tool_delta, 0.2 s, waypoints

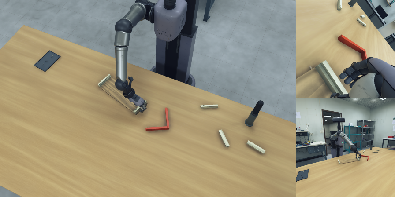R -63 1522 900, 1 100 2, 86 0 -51, 29, tips 12 18 104, 18 60 105, 3 60 105, -11 61 102. Base. Camera 1552, -1 85 53, 100 1 0

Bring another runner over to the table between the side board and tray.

R501500481t500500500i500500500m500500500r500500500 B500500500
